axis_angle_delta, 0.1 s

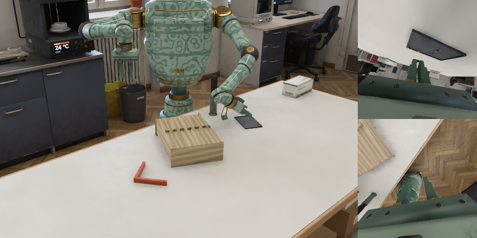R 472 -251 292, 0 0 -100, 0 -100 0, 32. L 433 353 63, -27 74 -61, -91 -40 -9, 6. Base. Camera 2195 -17 834, -91 1 -41, 1 100 0

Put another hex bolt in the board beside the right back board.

right position: 0.0 0.0 0.0
left position: 0.6 -4.3 1.4; rotation: -0.38 -0.65 0.66 15.9; gripper: 0.0
base: 0.0 0.0 0.0
